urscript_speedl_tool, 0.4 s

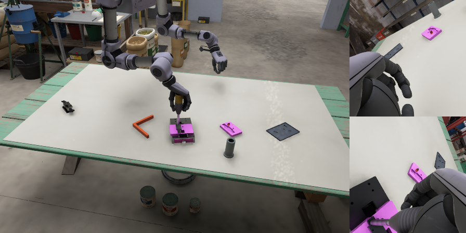R 29 675 1024, -2 95 -31, 93 14 35, 32, tips 15 21 124, 22 69 125, 5 68 125, -13 67 122, -32 68 109. L 284 707 1480, 7 98 -16, -41 18 89, 1, tips 15 -35 108, 22 -58 109, 5 -44 74, -11 -40 66, -27 -37 59. Base. Camera 827, 1 58 82, 100 -1 0

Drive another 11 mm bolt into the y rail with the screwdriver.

speedl(in_tool([0.002, 0.001, 0.005, 0.00, 0.00, 0.00]), a=5) # right
rq_move(175) # right
set_thumb([0.000, 0.000, 0.000]) # right
set_index([-0.001, -0.007, 0.000]) # right
set_middle([0.000, 0.008, 0.001]) # right
set_ring([0.001, -0.015, 0.000]) # right
set_little([0.003, -0.015, 0.000]) # right
speedl(in_tool([0.000, 0.000, 0.000, 0.00, 0.00, 0.00]), a=5) # left
rq_move(252) # left
set_thumb([0.000, 0.000, 0.000]) # left
set_index([0.000, 0.000, 0.000]) # left
set_middle([0.000, 0.000, 0.000]) # left
set_ring([0.000, 0.000, 0.000]) # left
set_little([0.000, 0.000, 0.000]) # left
set_base([0.000, 0.000, 0.000])
